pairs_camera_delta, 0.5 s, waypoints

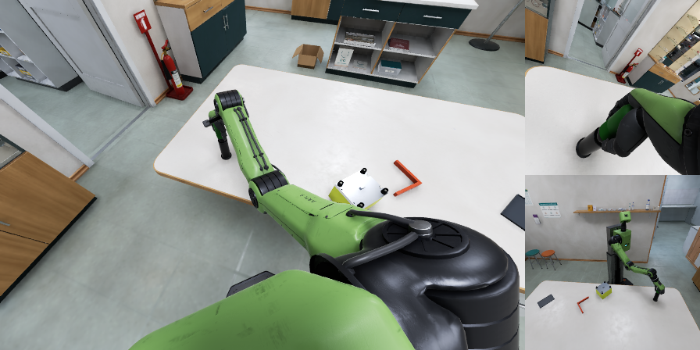R -165 -167 759, 2 54 84, -57 -69 46, 28, tips 15 22 124, 24 66 125, 7 64 125, -10 43 56. Base. Head -22 56. Camera 1435, 0 -56 -83

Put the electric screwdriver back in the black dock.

position x=-1 y=+5 z=+4 rotation rx=-0.3 ry=+0.1 rz=+0.0 grip=-15 thumb thumb_x=+5 thumb_y=+24 thumb_z=-7 index index_x=-3 index_y=-14 index_z=-5 middle middle_x=-1 middle_y=-9 middle_z=-4 ring ring_x=+0 ring_y=-1 ring_z=+0 | base forward=+0 left=+0 turn_left=+0.0 | head pan=+0.0 tilt=-0.2
